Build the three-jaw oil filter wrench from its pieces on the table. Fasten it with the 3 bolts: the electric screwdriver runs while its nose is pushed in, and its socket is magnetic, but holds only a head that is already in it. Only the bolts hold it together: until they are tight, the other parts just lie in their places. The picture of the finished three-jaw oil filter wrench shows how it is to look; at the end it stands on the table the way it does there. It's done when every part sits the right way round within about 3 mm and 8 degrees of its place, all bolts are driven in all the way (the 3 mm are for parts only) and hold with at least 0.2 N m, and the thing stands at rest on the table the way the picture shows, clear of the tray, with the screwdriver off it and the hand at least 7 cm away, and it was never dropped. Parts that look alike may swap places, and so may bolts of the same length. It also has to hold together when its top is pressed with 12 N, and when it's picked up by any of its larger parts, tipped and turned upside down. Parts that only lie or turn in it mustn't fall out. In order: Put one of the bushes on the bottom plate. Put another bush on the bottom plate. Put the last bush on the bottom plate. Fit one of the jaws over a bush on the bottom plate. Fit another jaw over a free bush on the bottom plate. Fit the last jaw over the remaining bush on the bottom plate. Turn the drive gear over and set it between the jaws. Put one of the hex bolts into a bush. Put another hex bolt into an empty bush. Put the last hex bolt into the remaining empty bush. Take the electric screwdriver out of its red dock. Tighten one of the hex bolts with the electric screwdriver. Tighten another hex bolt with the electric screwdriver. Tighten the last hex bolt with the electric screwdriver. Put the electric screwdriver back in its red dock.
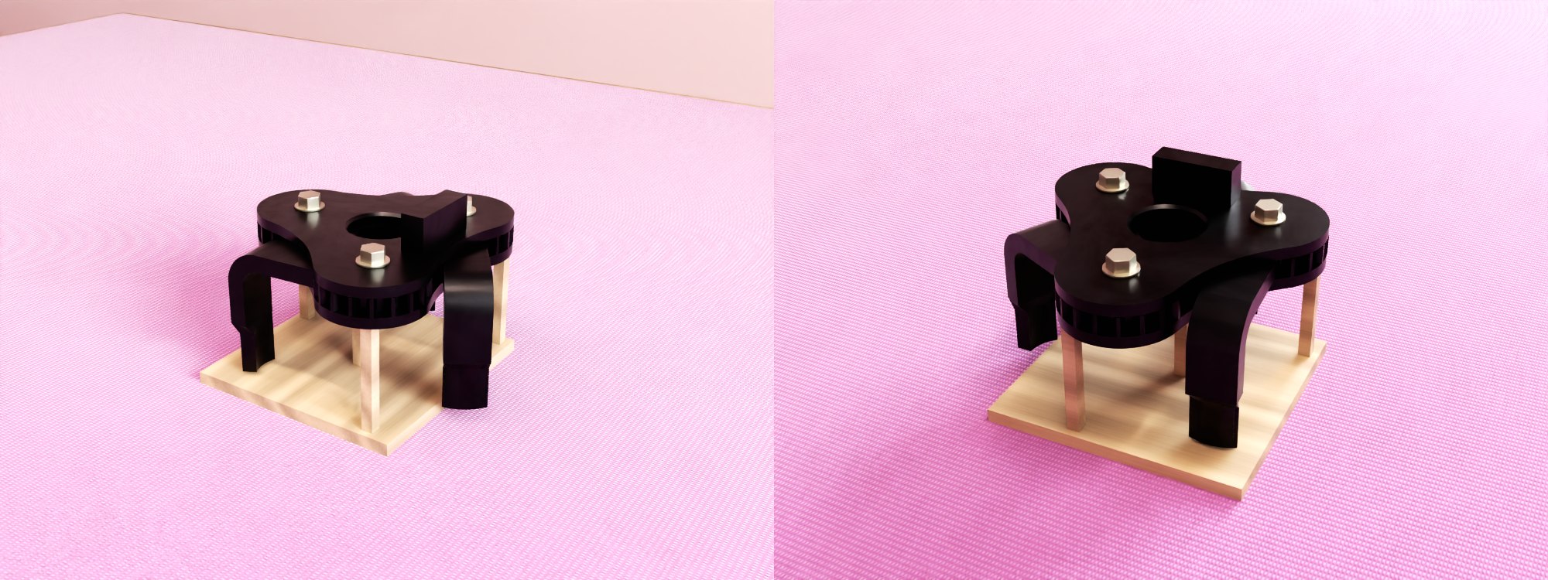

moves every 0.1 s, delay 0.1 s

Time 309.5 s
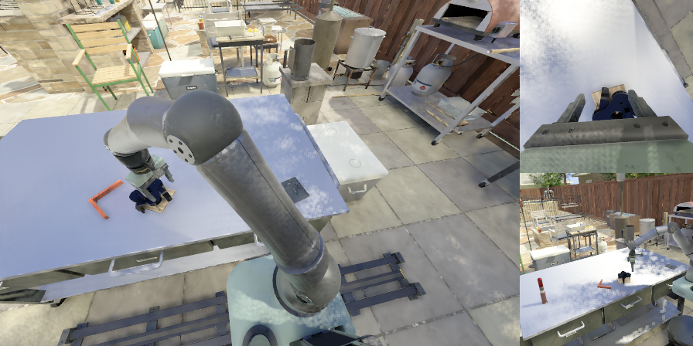C552 R415636338501600499453500412080e486534298 E487552

R552502510500515500500
R551501510500515500500
R551501510500515500500
R551502509500516499500
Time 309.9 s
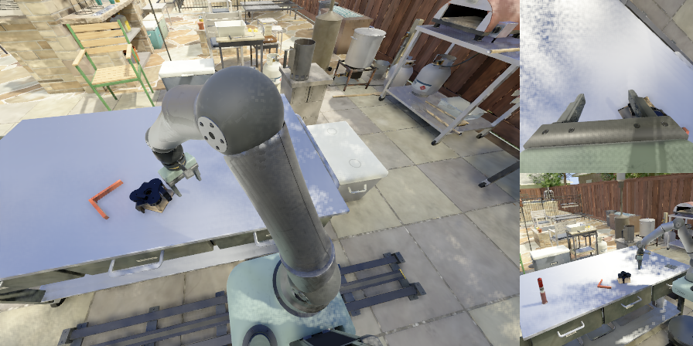C552 R438637343500600499433500425080e498527294 E487552

R551502507500516499500
R549503508500515500500
R549504510500515500500
R548504509500515500500
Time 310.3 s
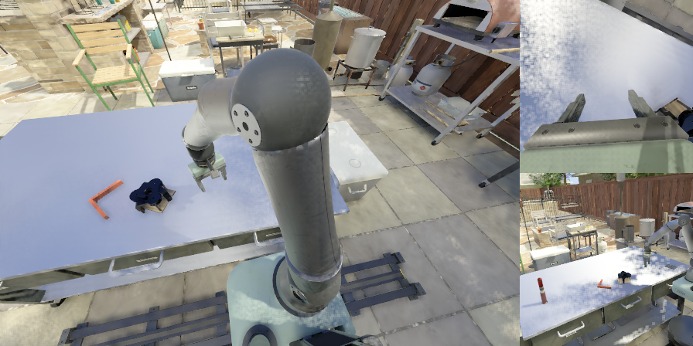C552 R460638346500600500417500444080e507524291 E487552

R549502508500515500500
R551502509500515499500
R553503511499515499500
R552504509499516500500
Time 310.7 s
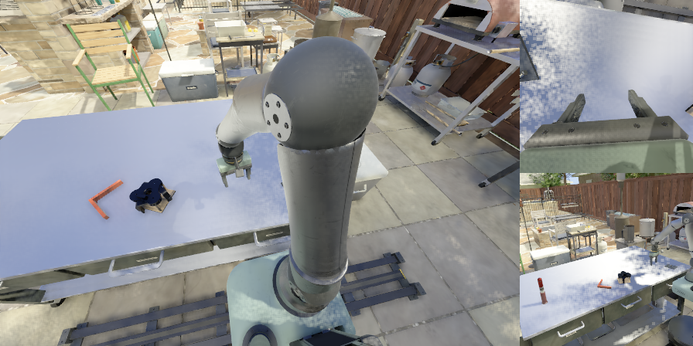C552 R482639351500600499407500464080e515522290 E487552

R551504507500516500500
R551504506500515499500
R551503507500515499500
R551502508501515500500
